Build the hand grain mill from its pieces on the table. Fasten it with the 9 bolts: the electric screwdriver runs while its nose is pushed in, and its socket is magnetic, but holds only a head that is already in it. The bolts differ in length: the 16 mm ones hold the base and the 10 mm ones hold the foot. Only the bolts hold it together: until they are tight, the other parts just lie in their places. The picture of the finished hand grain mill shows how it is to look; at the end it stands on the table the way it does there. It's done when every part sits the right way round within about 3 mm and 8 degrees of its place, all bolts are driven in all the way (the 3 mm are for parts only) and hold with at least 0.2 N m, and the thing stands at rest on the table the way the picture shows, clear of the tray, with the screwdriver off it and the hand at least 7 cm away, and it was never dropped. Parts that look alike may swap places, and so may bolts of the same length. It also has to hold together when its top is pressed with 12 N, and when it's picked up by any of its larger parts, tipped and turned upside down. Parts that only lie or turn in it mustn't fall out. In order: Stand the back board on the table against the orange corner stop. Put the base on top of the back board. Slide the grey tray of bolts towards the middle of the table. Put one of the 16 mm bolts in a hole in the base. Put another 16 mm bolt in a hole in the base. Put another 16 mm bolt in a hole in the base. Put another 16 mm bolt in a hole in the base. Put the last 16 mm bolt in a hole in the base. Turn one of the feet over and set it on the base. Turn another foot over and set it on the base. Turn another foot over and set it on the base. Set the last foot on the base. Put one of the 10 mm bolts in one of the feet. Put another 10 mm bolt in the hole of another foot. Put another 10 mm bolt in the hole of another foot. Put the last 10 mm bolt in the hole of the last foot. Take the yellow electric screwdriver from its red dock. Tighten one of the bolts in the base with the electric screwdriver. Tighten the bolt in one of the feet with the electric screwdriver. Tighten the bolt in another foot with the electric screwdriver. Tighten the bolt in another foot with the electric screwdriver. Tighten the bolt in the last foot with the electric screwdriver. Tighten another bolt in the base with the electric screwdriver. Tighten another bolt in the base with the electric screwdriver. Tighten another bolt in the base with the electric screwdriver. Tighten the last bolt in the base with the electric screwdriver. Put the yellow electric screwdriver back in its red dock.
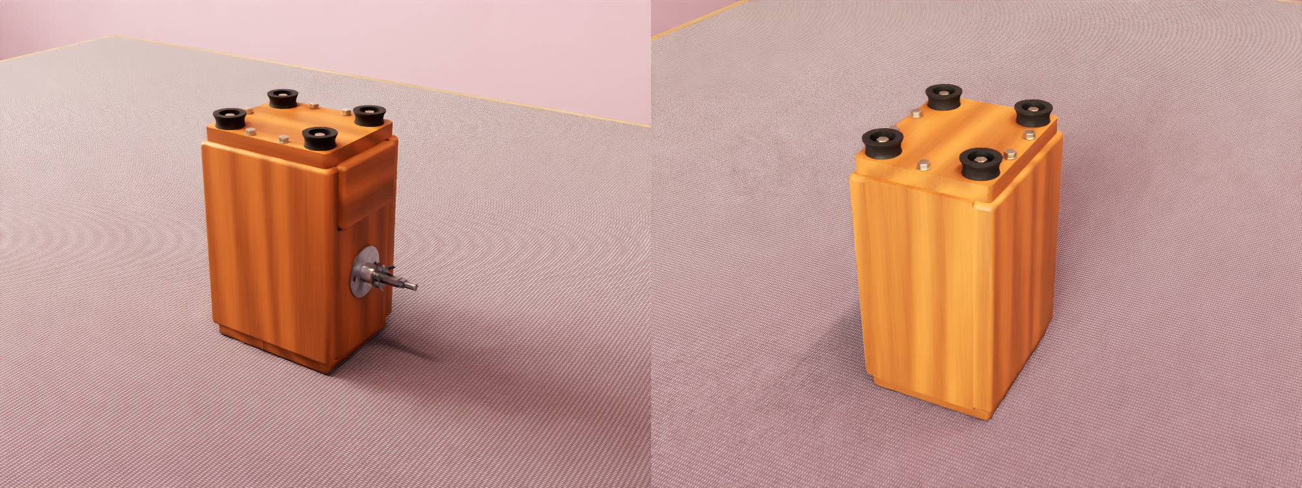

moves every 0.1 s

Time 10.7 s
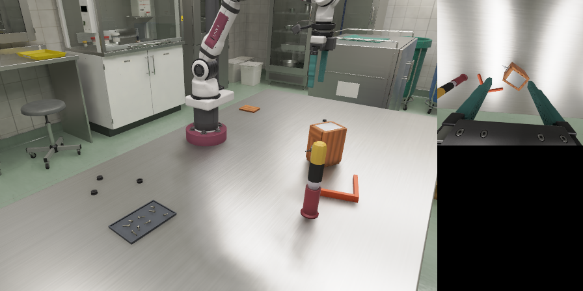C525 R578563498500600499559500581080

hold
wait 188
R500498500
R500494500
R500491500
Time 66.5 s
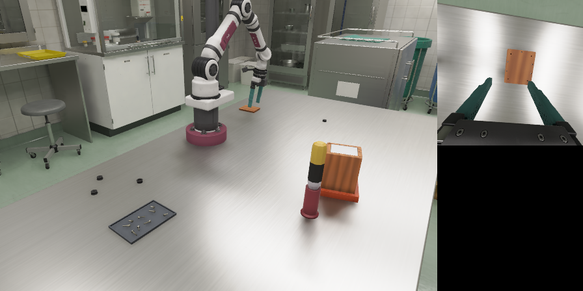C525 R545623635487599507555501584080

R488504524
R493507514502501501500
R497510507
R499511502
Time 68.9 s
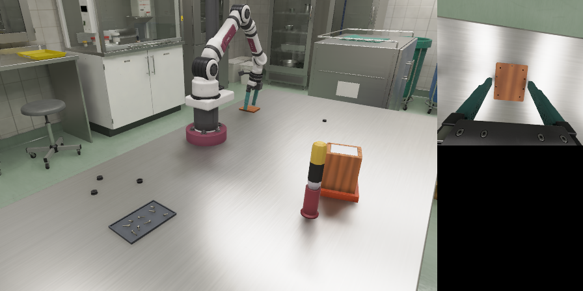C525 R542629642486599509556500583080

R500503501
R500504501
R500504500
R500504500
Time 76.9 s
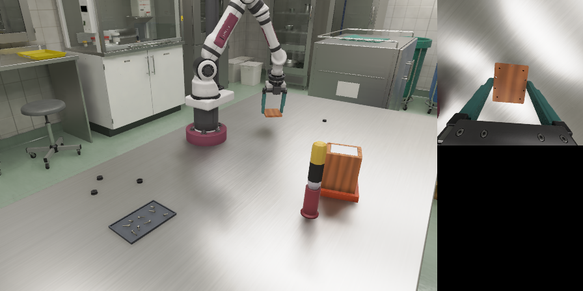C525 R563616582500598518600500502073

R515488448498521500500
R515488447498522500500
R514488447498522500500
R513489448498521500500
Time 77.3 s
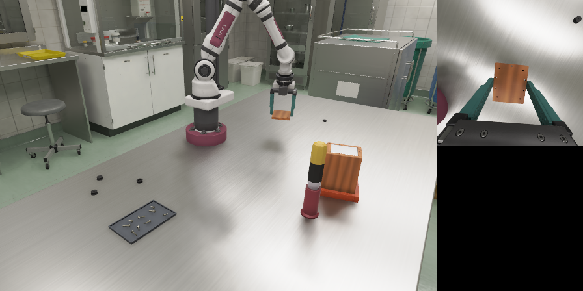C525 R569611559505598518595500470073

R512489448498521500500
R512488448499522500500
R512487448499522500500
R512486446498521501500
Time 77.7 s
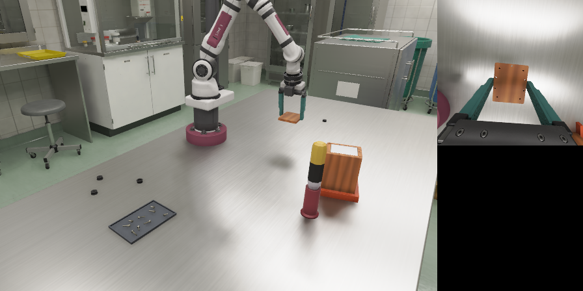C525 R574605536510598515581501441073

R512486445498521501500
R513488446498522500500
R514488447498523500500
R515485447498523500500
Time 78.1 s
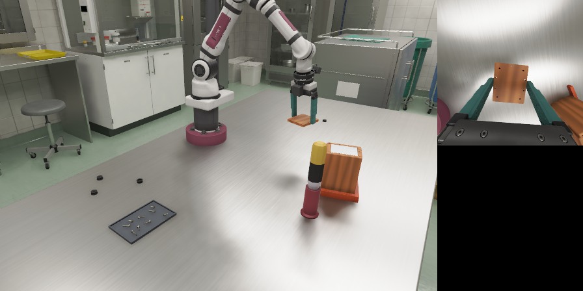C525 R579600513514598511558501418073

R515484447499523500500
R514486447499523500500
R512488448498524500500
R512490448498524500500
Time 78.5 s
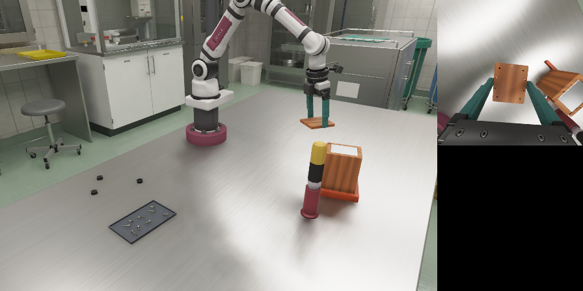C525 R584594490516599505526501403073

R512491448498524500500
R512493447499524500500
R512494446499524499500
R510496446498524499500
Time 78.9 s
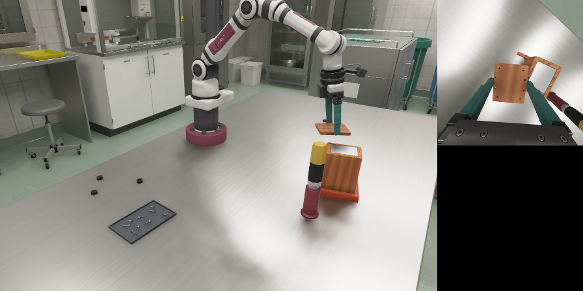C525 R588591470516599501495502400073

R507498448498522500500
R504500456498518500500
R503502466498513499500
R502505479499508499500
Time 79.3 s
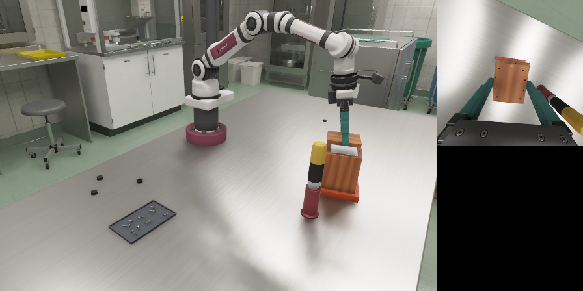C525 R590591451516599495467500405073

R501508488499504500500
R501510495
R501510499
R502508500
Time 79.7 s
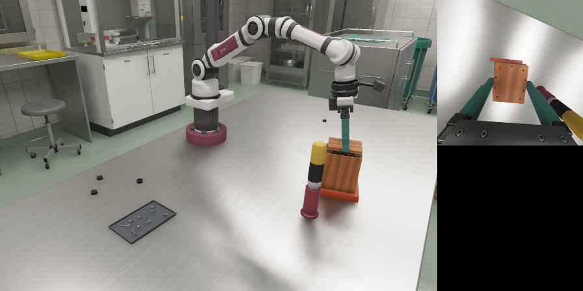C525 R590595449516599494465500406073

R501505500
hold
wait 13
R500500501
R501501501
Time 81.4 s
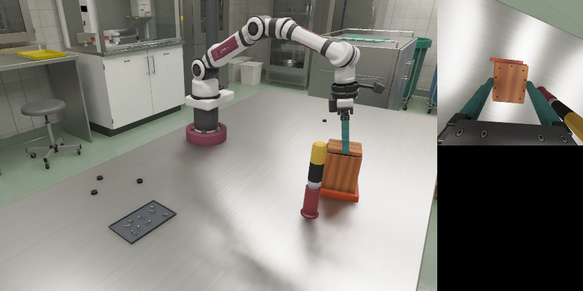C525 R590596449516599494465500406073

R501501501
R500502501
R500502501
hold
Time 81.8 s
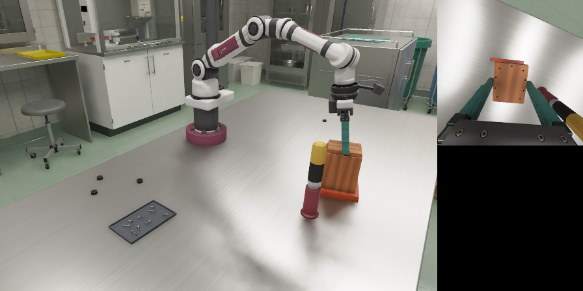C525 R591597449516599494465500406073

R500501500
hold
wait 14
R501501500
hold
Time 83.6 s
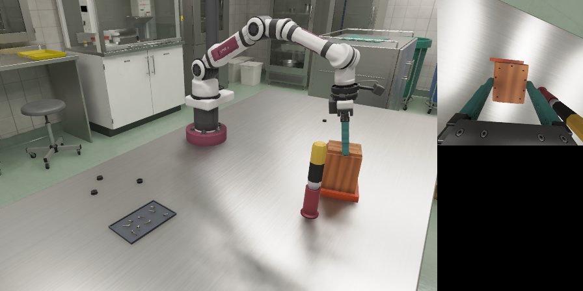C525 R591597449515599494465500406073

hold
R500501500500501499514
hold
R500501500500500500500
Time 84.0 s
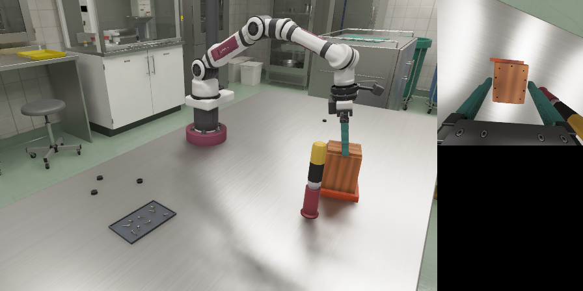C525 R591598449516599494465500406080

hold
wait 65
R501498500
R501494501
R499491501
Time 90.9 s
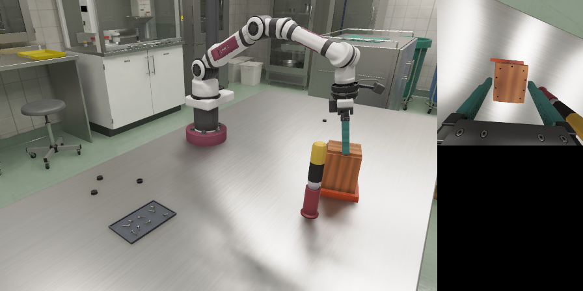C525 R591596449516599494465500406080

R497489500
R492491498
R484494497
R472496496501501501500
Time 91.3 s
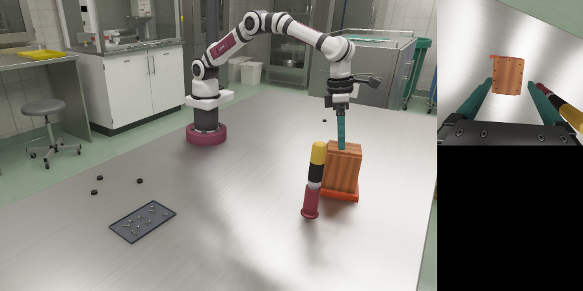C525 R586592448516599494465500406080

R460497496501501502460
R451498496501501502460
R447499496501501502460
R445500495501501503500
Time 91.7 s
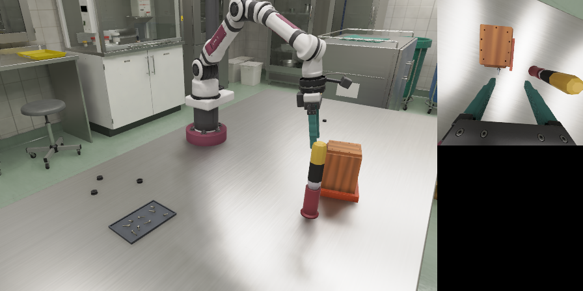C525 R564592447514599494464500407057

R444503494501501503460
R444506493501501503462
R445509491501501503500
R446510490501501503500
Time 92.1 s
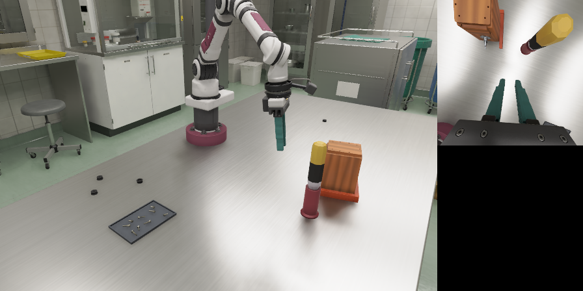C525 R541595443512599495462500407014

R447510489501501503500
R446511488501502503500
R446511488501501503500
R446510487501501503500
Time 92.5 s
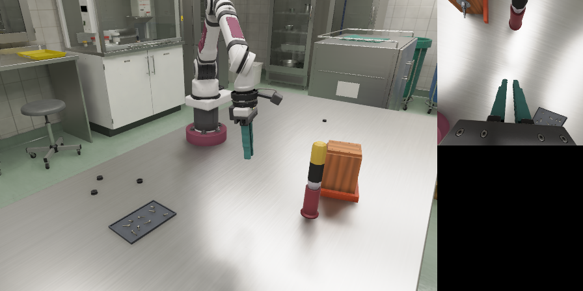C525 R518599438509600497461501408012

R447509486
R446510486500501503500
R444511486500501503500
R446512487501501503500
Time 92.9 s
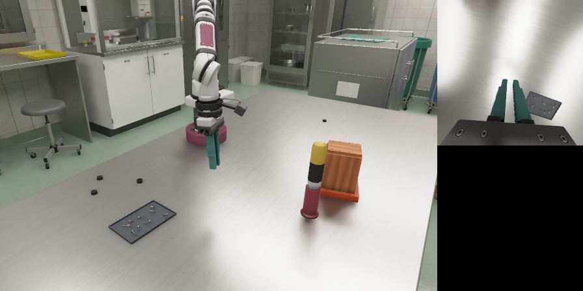C525 R494603433507600498459501409012

R448514488501501503500
R449514487500501503500
R449512486500501503500
R448512486500501503500
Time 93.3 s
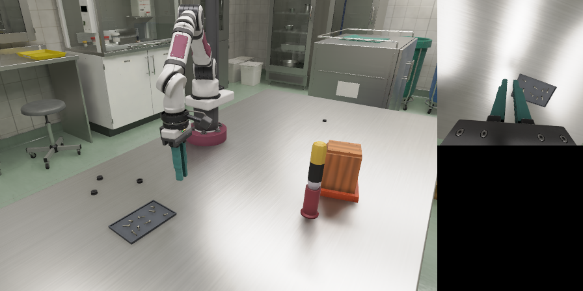C525 R472609427504600499458501409012

R447513486500501502500
R446513486500501502500
R446514486500501503500
R449513487500501503500
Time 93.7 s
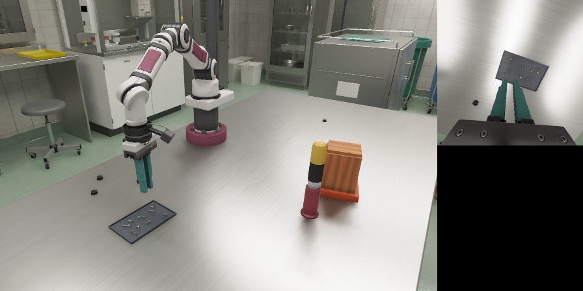C525 R450614422502600500457501410012

R455511490500501502500
R465509492500501502500
R476508495
R487508497
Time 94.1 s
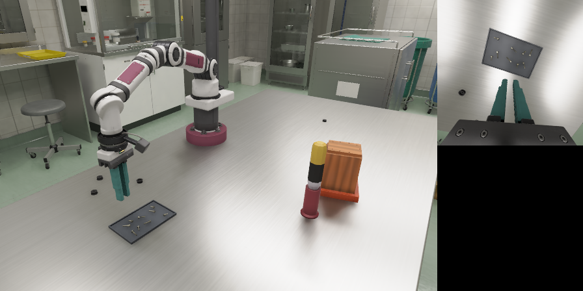C525 R436618419501600501456501410012

R495507498
R498506499
R500505500
hold
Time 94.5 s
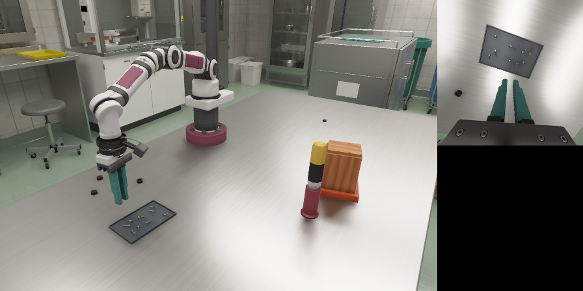C525 R436620419500600501456501410012

hold
R500500499
hold
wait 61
R500496500
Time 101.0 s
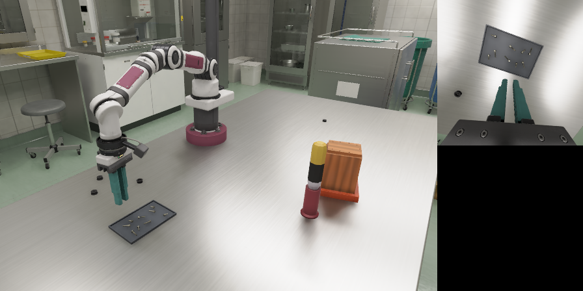C525 R436620419500600500456500410012

R501493500
R501490500
R503490502500501500500
R512495505500503500500
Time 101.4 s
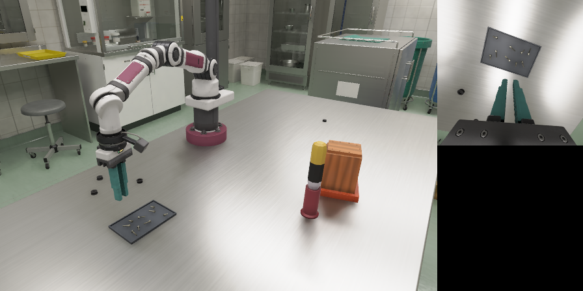C525 R436617419500600500455500411012

R521502508500506500500
R531508511500509500500
R539511513500510500500
R540512513501510500500
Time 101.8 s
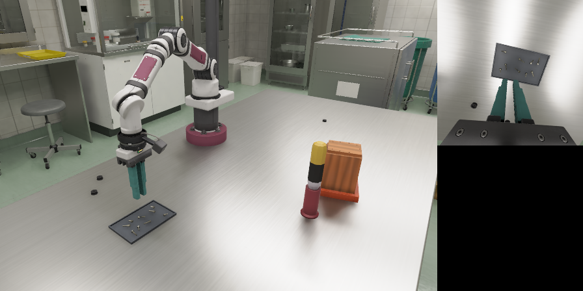C525 R449620423499600500445499417012

R536512511501509500500
R526512508500507500500
R515512506500504499500
R507511503
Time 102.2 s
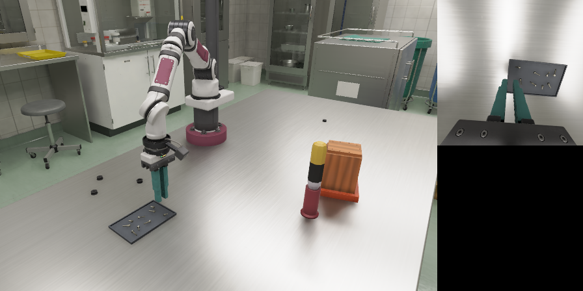C525 R461625427499600500437499423012

R502511501
R500509500
R500506500
R500503500
